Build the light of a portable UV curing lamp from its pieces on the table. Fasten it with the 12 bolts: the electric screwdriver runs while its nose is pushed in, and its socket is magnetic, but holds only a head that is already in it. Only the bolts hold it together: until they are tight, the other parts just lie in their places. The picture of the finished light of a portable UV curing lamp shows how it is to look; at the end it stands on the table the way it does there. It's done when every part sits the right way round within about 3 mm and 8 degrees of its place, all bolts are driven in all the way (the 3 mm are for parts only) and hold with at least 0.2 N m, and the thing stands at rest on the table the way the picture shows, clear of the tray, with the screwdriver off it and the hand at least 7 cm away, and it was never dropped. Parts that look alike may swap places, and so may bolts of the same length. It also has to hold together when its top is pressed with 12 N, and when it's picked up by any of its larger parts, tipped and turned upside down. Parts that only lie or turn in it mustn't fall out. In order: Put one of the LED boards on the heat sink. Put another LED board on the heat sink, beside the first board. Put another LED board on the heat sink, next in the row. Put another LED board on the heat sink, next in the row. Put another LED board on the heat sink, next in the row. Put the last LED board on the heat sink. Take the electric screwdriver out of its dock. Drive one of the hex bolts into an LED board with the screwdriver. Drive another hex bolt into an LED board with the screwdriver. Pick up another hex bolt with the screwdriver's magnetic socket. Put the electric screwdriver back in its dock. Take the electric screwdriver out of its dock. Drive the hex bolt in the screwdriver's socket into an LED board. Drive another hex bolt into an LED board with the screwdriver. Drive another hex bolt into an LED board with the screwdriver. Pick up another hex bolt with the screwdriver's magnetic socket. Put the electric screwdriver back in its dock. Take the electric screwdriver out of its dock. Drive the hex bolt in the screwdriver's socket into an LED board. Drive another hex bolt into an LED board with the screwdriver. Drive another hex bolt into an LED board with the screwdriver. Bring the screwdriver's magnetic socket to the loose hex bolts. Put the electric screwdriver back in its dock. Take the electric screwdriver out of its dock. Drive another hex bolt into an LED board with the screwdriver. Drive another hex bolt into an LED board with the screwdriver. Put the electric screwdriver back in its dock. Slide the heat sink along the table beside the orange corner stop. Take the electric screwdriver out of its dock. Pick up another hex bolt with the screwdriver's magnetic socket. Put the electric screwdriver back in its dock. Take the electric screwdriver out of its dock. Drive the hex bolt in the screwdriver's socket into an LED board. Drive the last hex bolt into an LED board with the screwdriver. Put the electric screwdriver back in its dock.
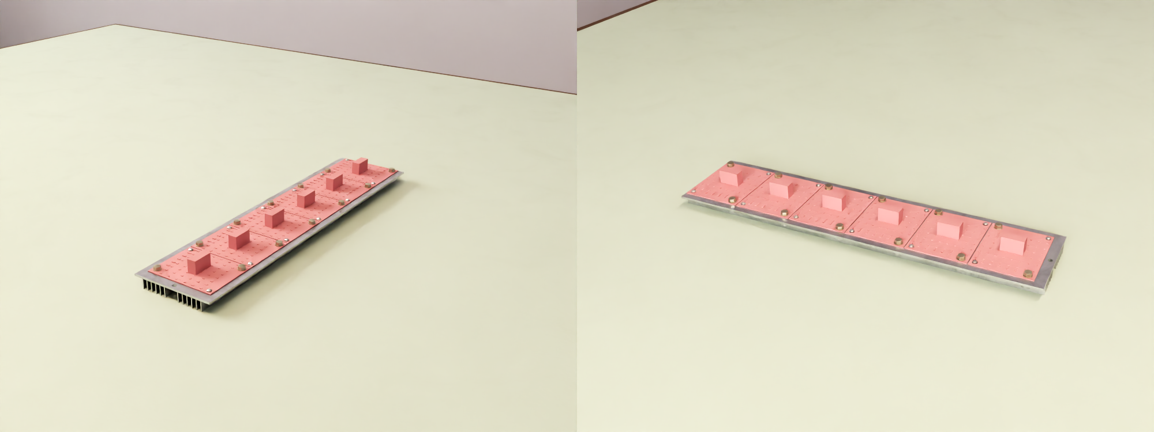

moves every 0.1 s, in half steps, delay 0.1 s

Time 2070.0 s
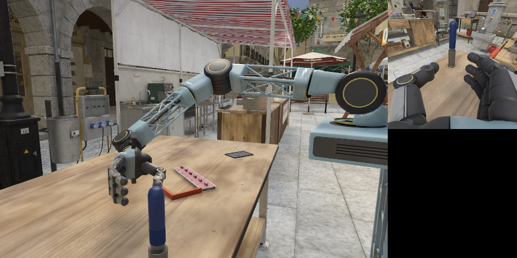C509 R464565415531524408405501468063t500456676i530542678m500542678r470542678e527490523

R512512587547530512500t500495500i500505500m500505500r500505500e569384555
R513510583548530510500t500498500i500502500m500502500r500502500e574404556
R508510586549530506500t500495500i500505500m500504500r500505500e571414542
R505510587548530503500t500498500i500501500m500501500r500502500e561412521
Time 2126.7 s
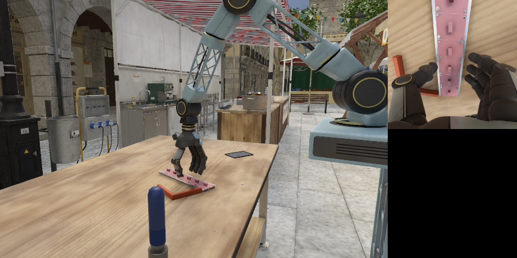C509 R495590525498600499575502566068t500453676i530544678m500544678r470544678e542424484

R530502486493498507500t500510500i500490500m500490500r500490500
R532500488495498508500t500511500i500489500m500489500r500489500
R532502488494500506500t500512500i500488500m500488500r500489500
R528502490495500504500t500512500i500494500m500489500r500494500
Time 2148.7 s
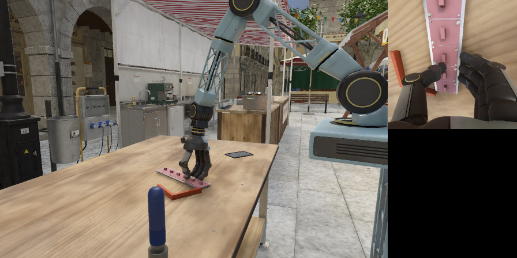C509 R498595523487599490576517562028t500474676i530525678m500525678r470526678e550423504

R483504482500512500500t500499500r500498500
R482504481499512502500
R480502482499512502500m500498500
R482500483500512500500r500497500
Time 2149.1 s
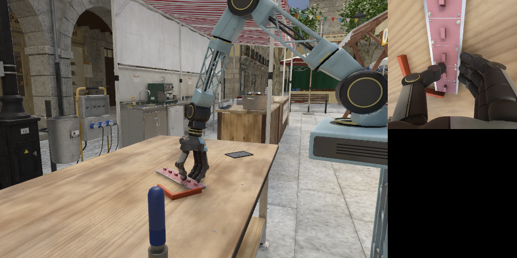C509 R495595520486599490582517555029t500473676i530525678m500526678r470526678e548423500

R482500483500512500500i500499501r500496500
R481500485500512500500m500498500
R482500488500512500500m500498500
R483500486499512502500
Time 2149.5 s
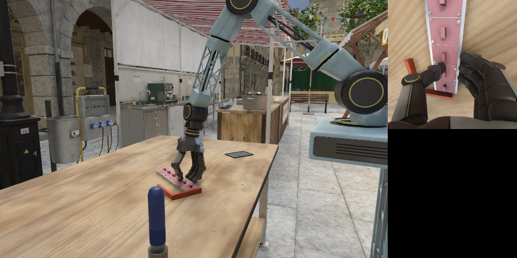C509 R492595517486599492586517548029t500473676i530525679m500525678r470525679e546423495

R484500485499510502500m500498500r500497499
R484500487500510500500
R485502490502508501500i500498499
R490502493
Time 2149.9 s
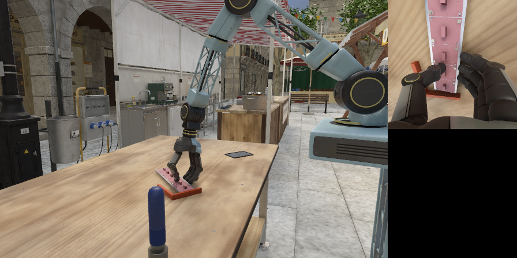C509 R488595514485599493590517541028t500473676i530525679m500524678r470524678e544424491

R497502498500502500500
Rr500499500
hold
Rr500499500
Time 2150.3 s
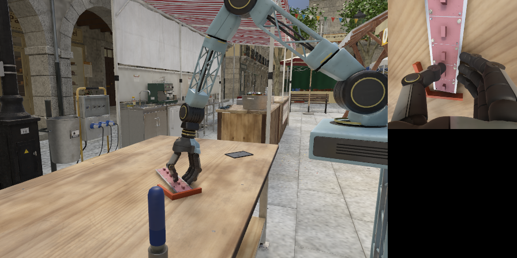C509 R488595514485599493590517540028t500473676i530524678m500524678r470523678e543424490

Rr500501500
Rm500500499
hold
Ri500500499
R500500500
hold
hold
Rm500500501
Ri500500501
hold
hold
hold
hold
Rr500501500
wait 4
Rm500500499
Rr500499500
hold
hold
hold
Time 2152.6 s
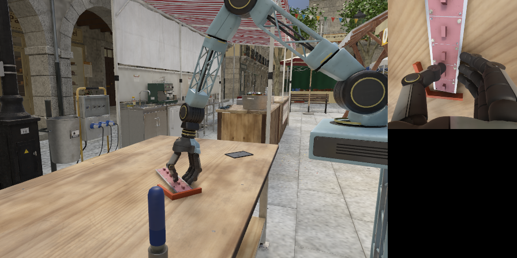C509 R488595514485599493590517540029t500473676i530524678m500525679r470525678e543424490

hold
hold
hold
hold
hold
hold
Ri500499499
hold
hold
hold
hold
hold
Ri500500501
Rm500500501
hold
hold
hold
hold
hold
Rm500499499
hold
hold
hold
hold
hold
Ri500499499
hold
hold
Rm500500501
hold
hold
hold
hold
Ri500500501
hold
hold
Rm500500499
hold
hold
hold
hold
Ri500500499
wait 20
R503500499
R506500499
R505500496
R504500493
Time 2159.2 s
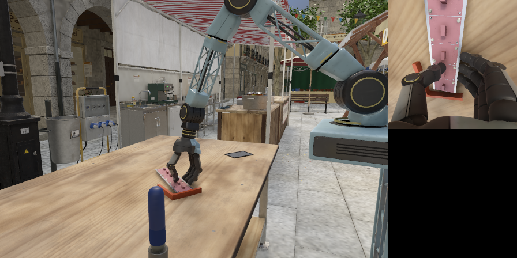C509 R488595514484599493590517540029t500473676i530525678m500525678r470524678e544424490

R504500493
R504500493
R503500492t500501500
R504500491
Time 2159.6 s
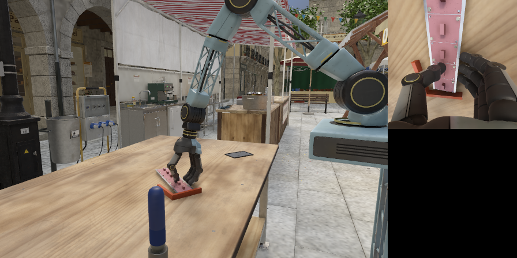C509 R489595513484599493590517540029t500473676i530525678m500525678r470524678e544423490

R503500492
R502500494
hold
hold
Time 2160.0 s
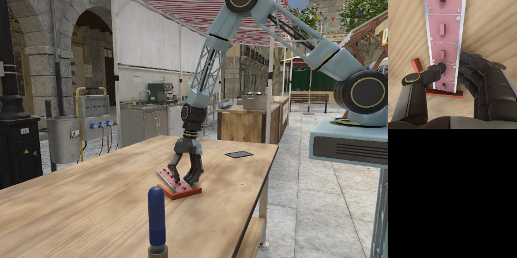C509 R489595511484599493590517540028t500474676i530525678m500525678r470524678e544423489

Rt500500501
hold
hold
hold
Rt500499500
hold
hold
hold
hold
hold
Rt500499500
hold
hold
hold
hold
hold
hold
hold
hold
Rt500498500
hold
hold
hold
hold
hold
hold
hold
hold
Rt500499500
Rt500499501
hold
hold
hold
Rt500499500
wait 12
Rt500500501
hold
hold
hold
Rt500499500
hold
hold
hold
hold
R499500502t500499500
R499498504
R498492506
